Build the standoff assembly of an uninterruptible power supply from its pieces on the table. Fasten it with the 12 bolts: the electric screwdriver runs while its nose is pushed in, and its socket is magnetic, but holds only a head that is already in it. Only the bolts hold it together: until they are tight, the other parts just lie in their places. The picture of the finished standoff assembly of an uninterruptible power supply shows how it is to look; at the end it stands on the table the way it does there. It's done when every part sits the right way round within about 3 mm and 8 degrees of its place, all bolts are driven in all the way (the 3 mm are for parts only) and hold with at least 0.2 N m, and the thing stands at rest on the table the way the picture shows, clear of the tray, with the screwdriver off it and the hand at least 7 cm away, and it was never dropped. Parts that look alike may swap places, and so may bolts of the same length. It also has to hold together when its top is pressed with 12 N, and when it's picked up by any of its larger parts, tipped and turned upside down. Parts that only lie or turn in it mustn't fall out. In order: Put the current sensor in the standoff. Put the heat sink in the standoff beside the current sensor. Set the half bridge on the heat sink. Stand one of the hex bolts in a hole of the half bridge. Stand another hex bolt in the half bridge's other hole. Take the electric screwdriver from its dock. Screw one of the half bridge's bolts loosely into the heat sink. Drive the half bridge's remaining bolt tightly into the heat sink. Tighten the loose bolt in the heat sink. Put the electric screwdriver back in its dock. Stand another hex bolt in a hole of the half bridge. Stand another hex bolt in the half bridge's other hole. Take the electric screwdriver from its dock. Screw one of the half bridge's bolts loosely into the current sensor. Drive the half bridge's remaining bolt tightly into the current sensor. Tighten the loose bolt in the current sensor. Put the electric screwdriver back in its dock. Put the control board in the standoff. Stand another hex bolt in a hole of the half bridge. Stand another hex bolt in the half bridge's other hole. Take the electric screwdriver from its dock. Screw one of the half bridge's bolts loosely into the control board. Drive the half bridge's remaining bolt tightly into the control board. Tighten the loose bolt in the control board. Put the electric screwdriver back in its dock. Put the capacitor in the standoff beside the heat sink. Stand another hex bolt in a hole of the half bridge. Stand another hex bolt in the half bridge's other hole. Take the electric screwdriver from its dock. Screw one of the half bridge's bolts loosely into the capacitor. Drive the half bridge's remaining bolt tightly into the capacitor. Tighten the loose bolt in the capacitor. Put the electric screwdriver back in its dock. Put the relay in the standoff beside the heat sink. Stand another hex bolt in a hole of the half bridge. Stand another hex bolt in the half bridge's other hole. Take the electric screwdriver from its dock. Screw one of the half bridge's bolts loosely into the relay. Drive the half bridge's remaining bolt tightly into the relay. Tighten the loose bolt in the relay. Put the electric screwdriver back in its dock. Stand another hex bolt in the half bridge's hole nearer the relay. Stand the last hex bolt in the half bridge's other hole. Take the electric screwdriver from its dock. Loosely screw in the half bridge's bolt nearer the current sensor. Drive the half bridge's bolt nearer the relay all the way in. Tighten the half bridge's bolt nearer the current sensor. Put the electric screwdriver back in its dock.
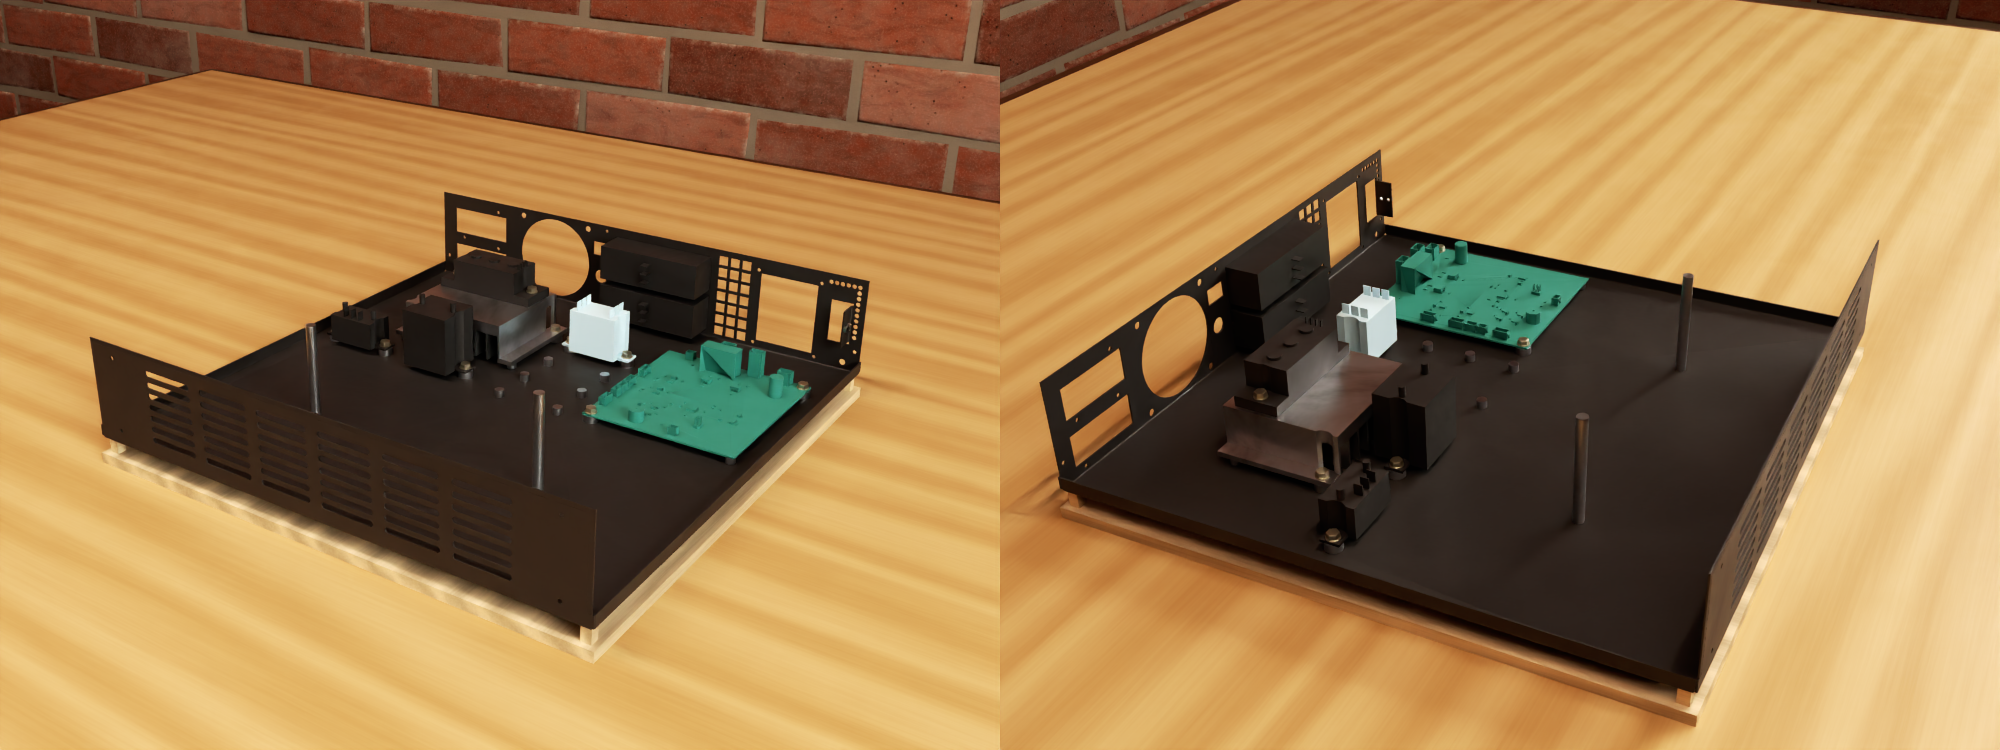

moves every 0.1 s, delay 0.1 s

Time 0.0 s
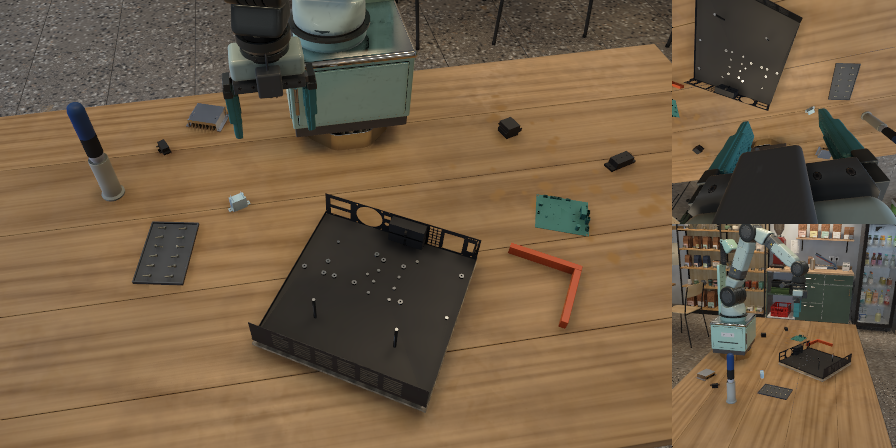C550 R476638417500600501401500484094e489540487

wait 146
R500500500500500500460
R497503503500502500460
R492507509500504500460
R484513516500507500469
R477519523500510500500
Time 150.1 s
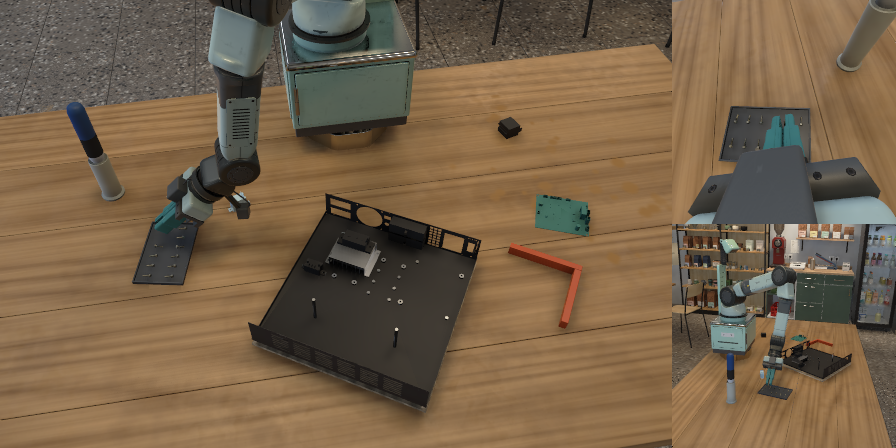C550 R414710432430571494483492598006e473588437

R543493494518478477500
R545494492517475478500
R549493491516472481500
R551493491514469485500
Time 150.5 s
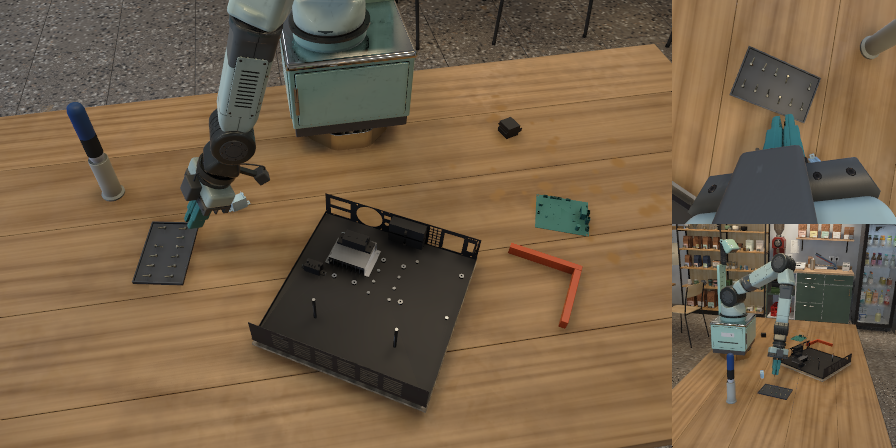C550 R432706429458591498449479583006e487577440

R550493492512468489500
R551494491512467491500
R552494490511466493500
R551494490509466496500
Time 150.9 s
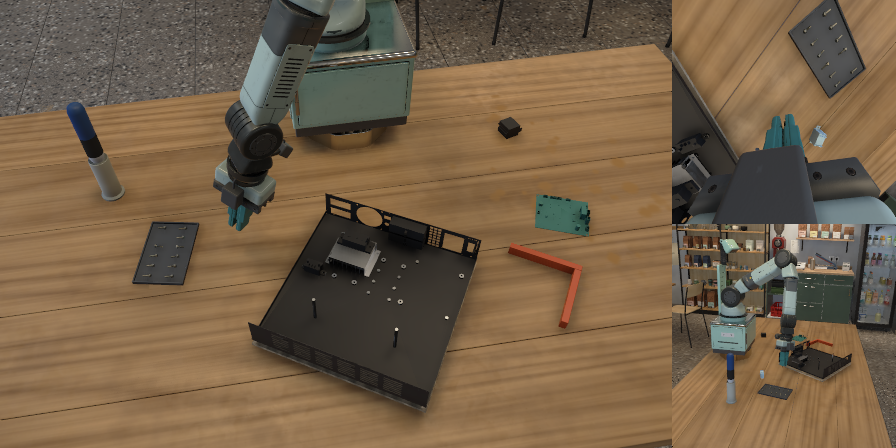C550 R455702425477597501413479544006e503574443

R551495490509465497500e537497510
R552496490509464498500
R550496490510465499500
R551497490511465500500
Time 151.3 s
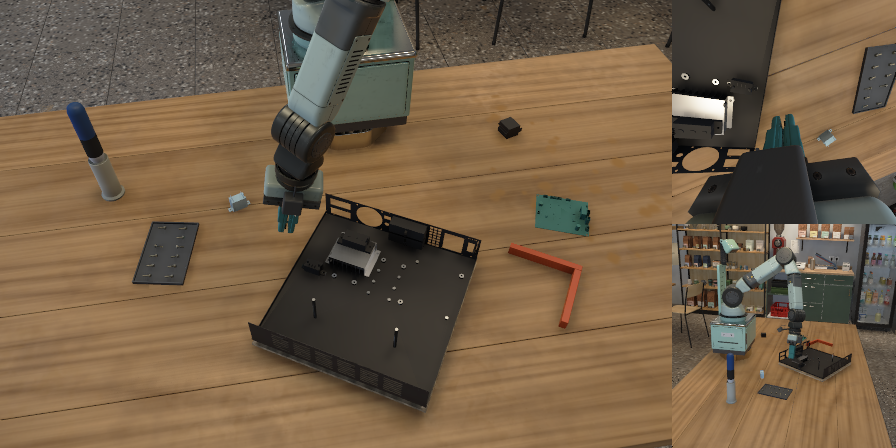C550 R477700421480598503402481490006e519572447

R549498491512466502500
R548499491513467504500
R545500492515469506500
R543502493517469508500e540525510
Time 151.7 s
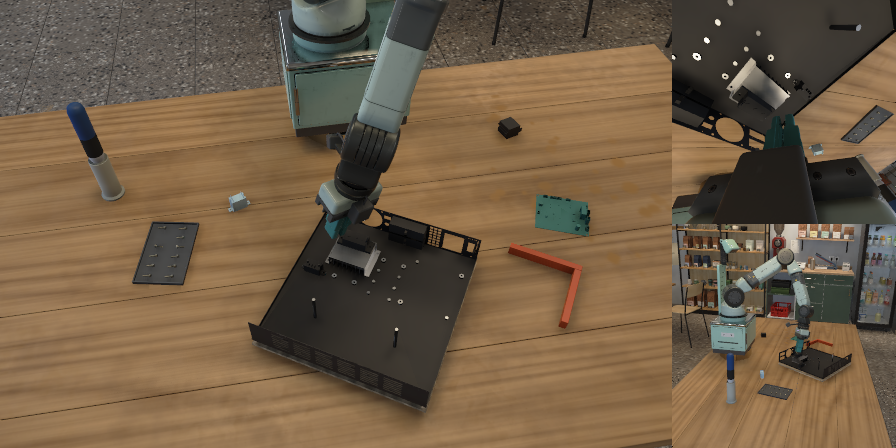C550 R496699418475597509418484445006e536575453

R536503494517473508500
R531505495515478507500
R517511498510487504500
R504515501505494502500
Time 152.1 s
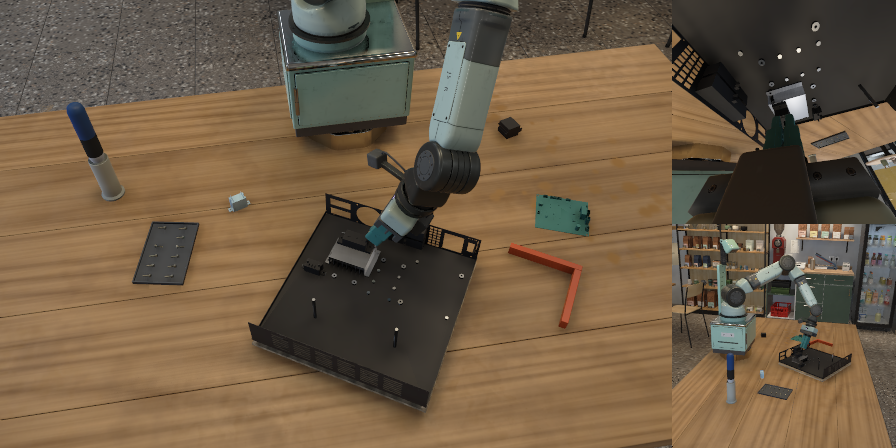C550 R514700415459589518452496413006e550586456

R500510501
hold
hold
hold
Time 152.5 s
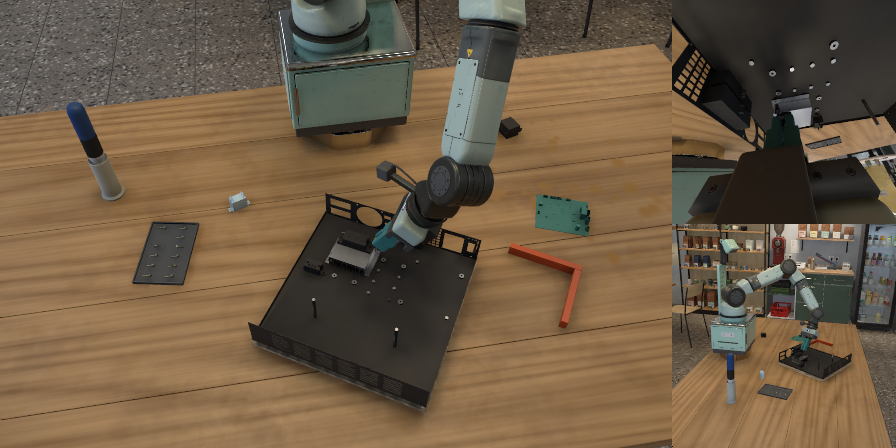C550 R517704415454586520460500408006e551591455

hold
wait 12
R498501501
R497503501
R497504501
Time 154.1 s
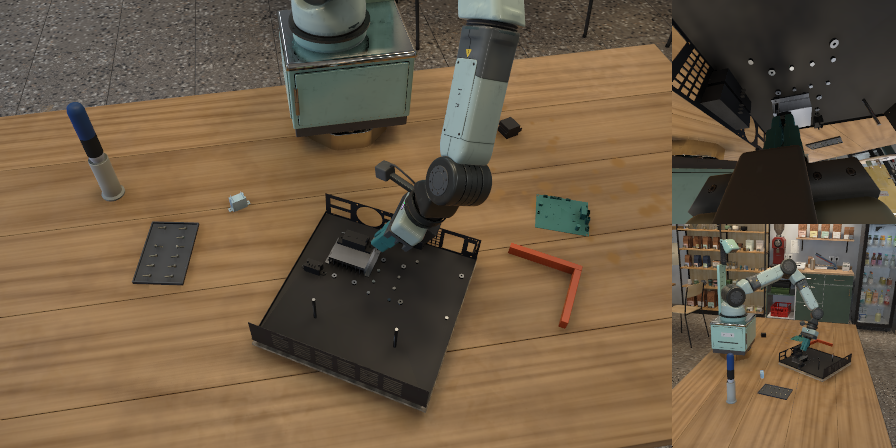C550 R516704415454587520460500409006e551590455

R498504501
R498503502
R497503502
R497503501
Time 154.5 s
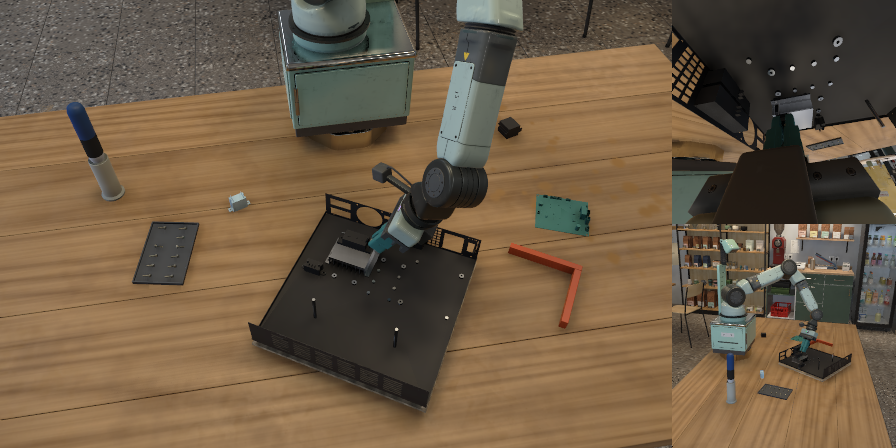C550 R515706415454587520460500409006e551591454

R499503501
hold
R500501500
hold
R500501500
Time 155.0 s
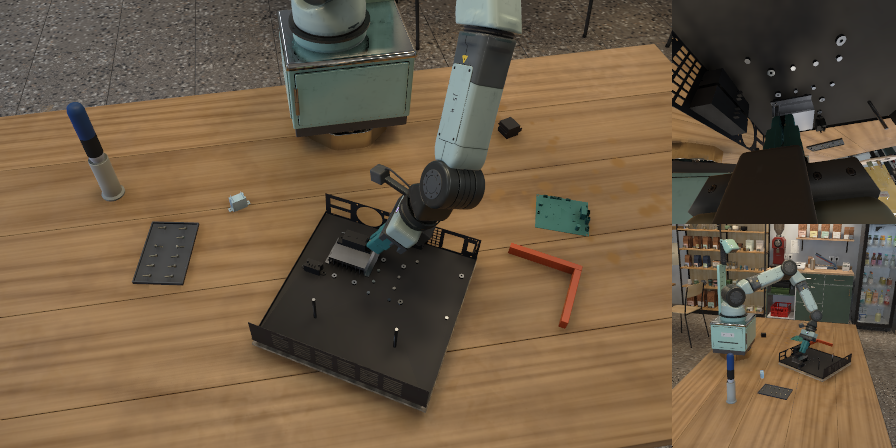C550 R514707416454587520460500409006e551592454

R501502500
R500502500
hold
hold
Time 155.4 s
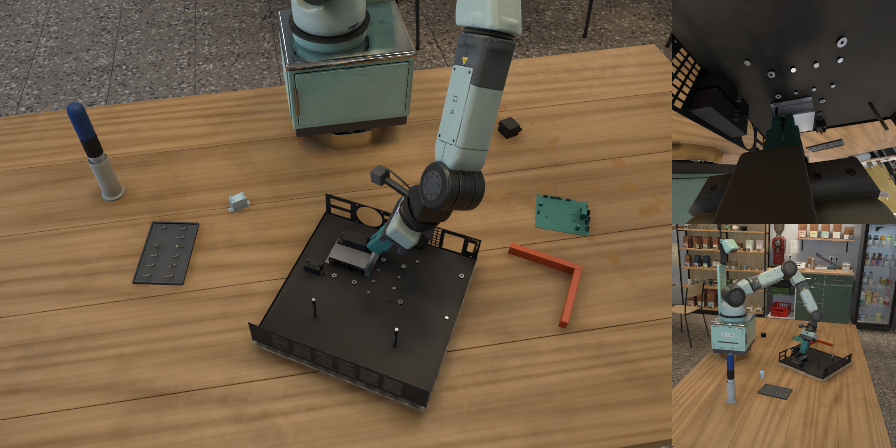C550 R514708416454587520460500409006e551592453

R500501500
hold
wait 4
R500501500
R500502500
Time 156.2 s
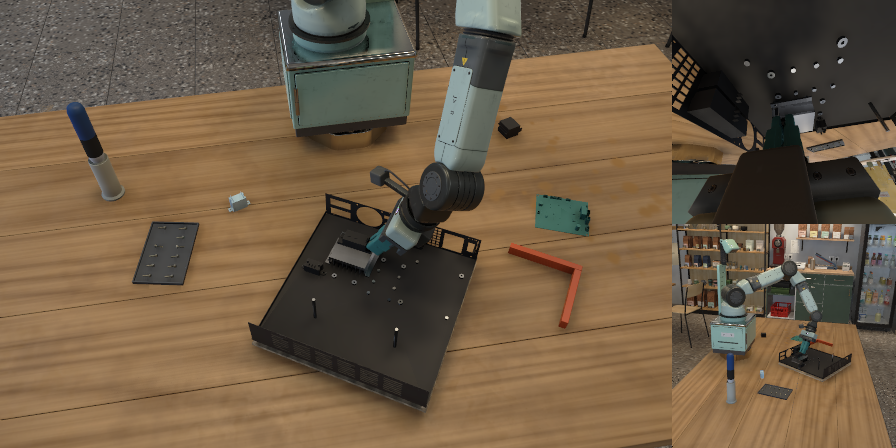C550 R514708416454587520460500409006e551593453

R500502500
R500502500
R500502500
R500502500
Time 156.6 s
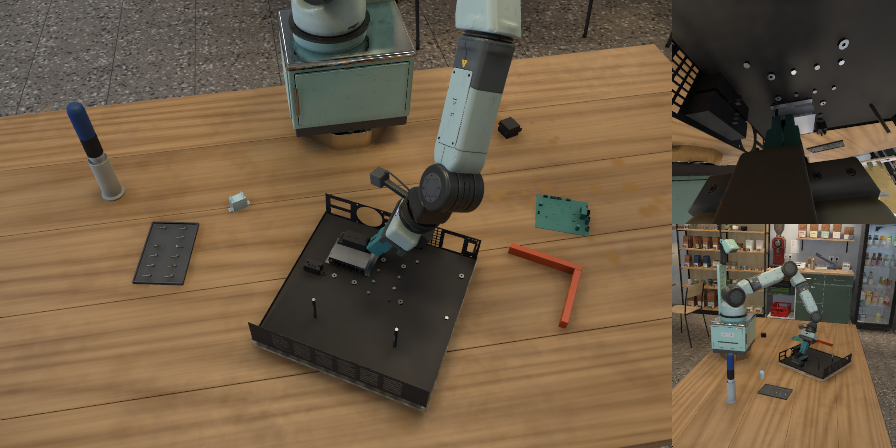C550 R514709416454587520460500409006e551593453

R500502500
R500502500
R500502500
hold
R500500500
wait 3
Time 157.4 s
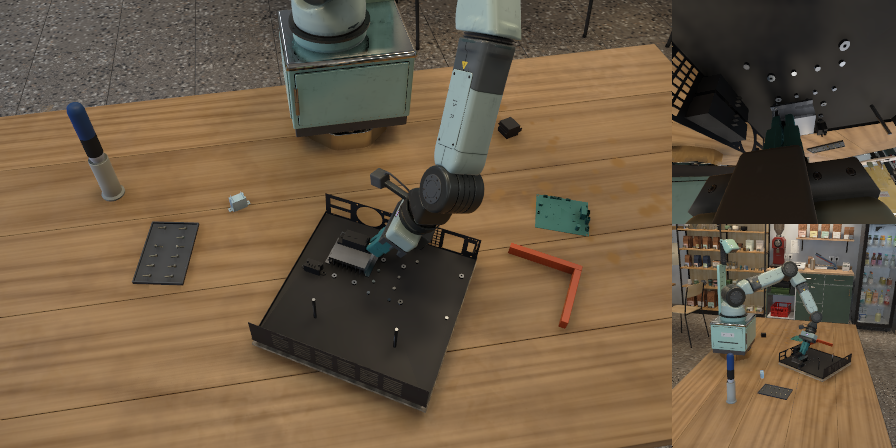C550 R514709416454587520460500409006e551594453

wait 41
R500499500500499500509
hold
hold
hold
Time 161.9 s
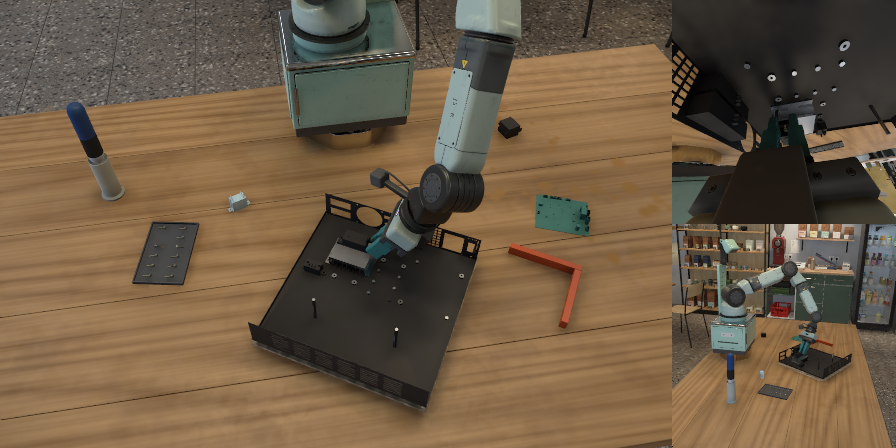C550 R514709416454587520460500408015e551593453

R500499500
R500496500
R500491499500501500500
R496484499497505502500
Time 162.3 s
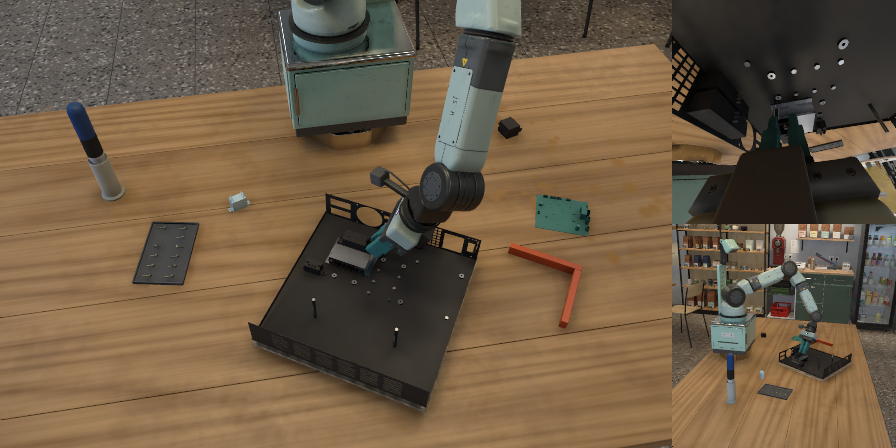C550 R514708416454587520460500408015e551593453

R488480499493511504496
R474487501487519508500
R462498502483525510500
R457502502481527511500
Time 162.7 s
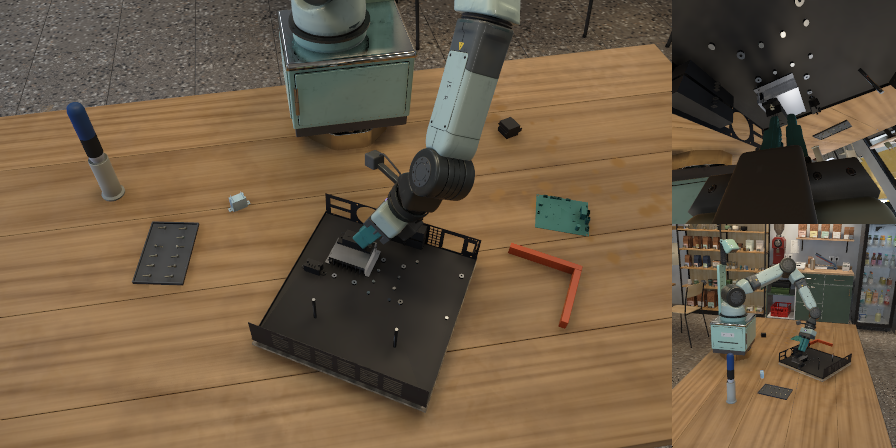C550 R506702416451585518442484420011e551589456

R456503502479527511500
R458503502479526510500e508518499
R457502502478526509500
R456501503477526509500
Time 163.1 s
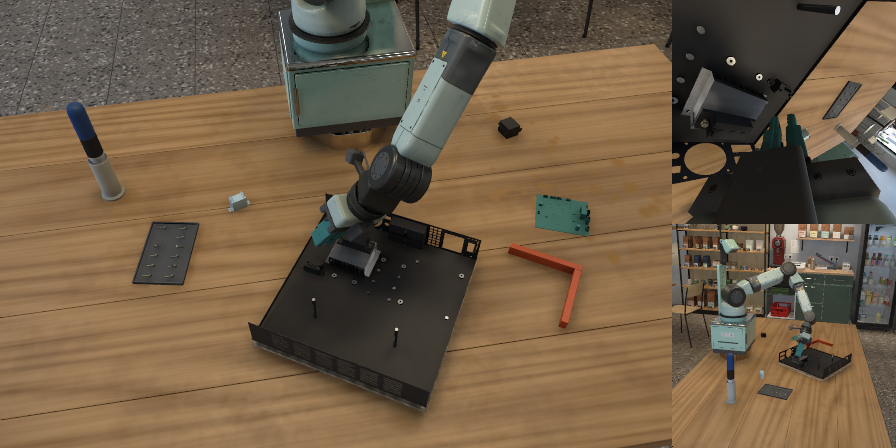C550 R487703417444582513422453459011e554596455

R457501503477526509500
R457502503477526509500
R458502503477525508500
R458501503476524507500
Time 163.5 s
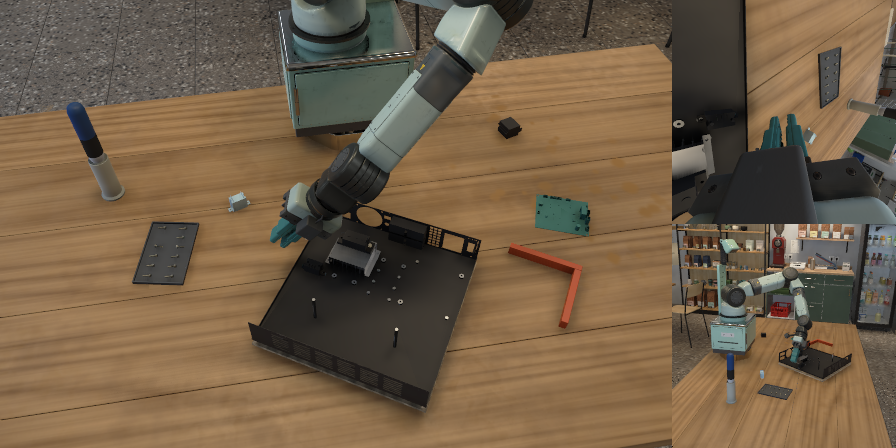C550 R468704418438578508423437511011e554604451

R458502502475523507500
R457502503475524507500
R459502503475523506500
R458502502474522506500
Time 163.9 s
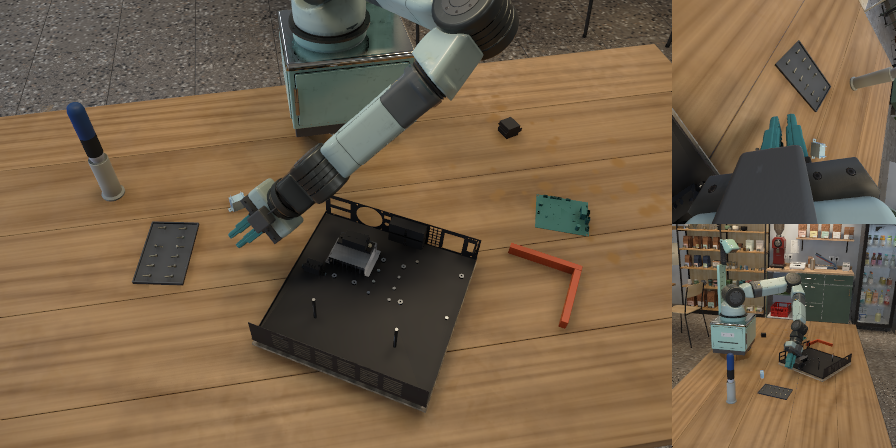C550 R450705419432573504443444560011e549611445

R457503502473522506500
R458503503473522506500
R460502503473521505500
R463502502475518504500
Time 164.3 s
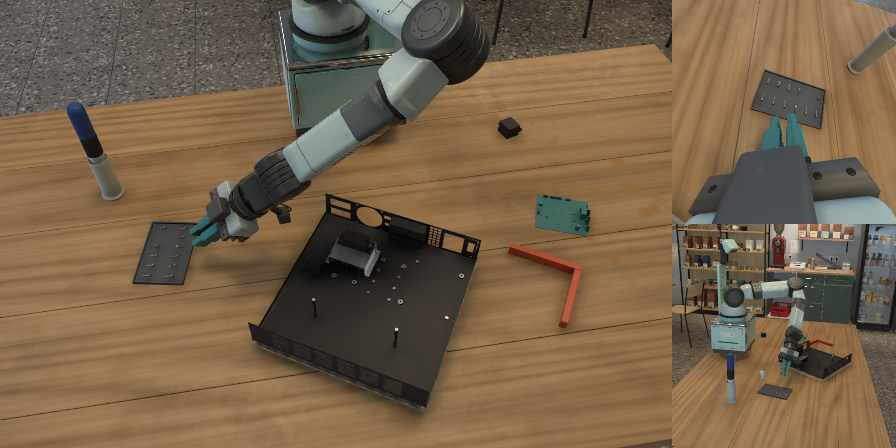C550 R431706420426567499473472592011e538616437

R468504501478515503500
R480508500486510502500e466492489
R490511500493505501500e480500494
R496508500
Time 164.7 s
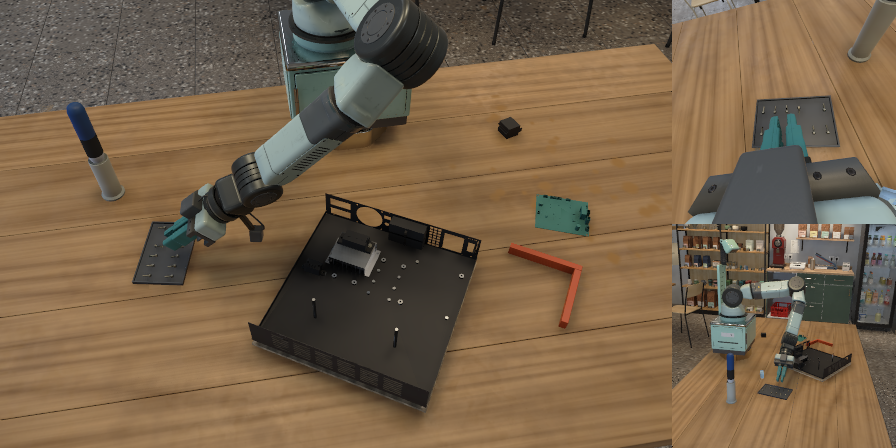C550 R419709421423563496494498600011e521612431

R499503500499500500500
R501500500
hold
hold
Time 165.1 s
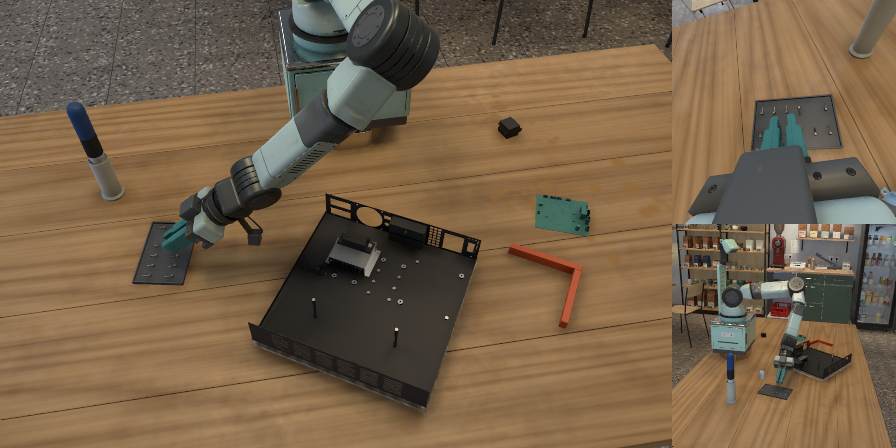C550 R419710421423563496494500600011e518613430

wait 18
R500501500
R500504500
R500505500
R500505500
R500506500
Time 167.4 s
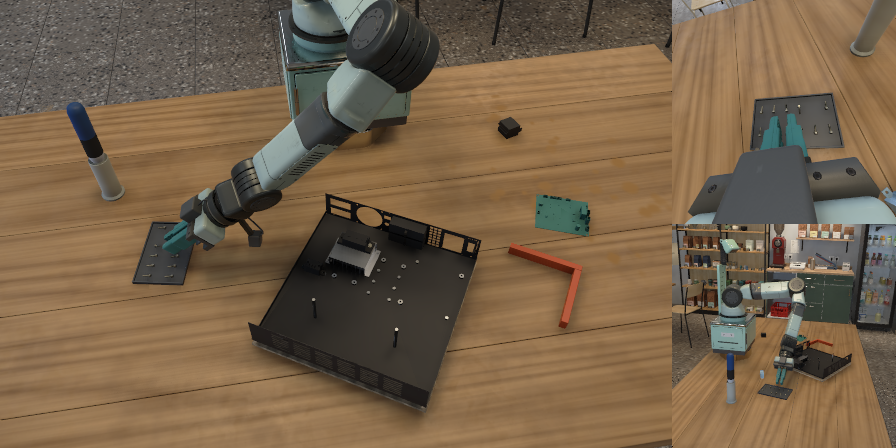C550 R419711421423563496494500600011e518614430

R500506500
R500505500
R500505500
R500506500
